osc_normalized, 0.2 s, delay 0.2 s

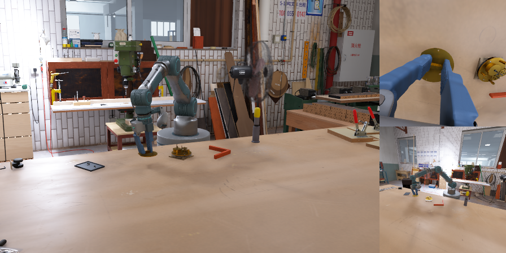R 526 -399 67, -5 14 -99, -25 96 15, 25. Base. Camera 2068 -883 534, -89 40 -22, 41 91 1

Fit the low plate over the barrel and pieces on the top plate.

[-0.015, 0.095, 0.028, -0.003, 0.003, -0.383, 0.64, 0.000, 0.000, 0.000]
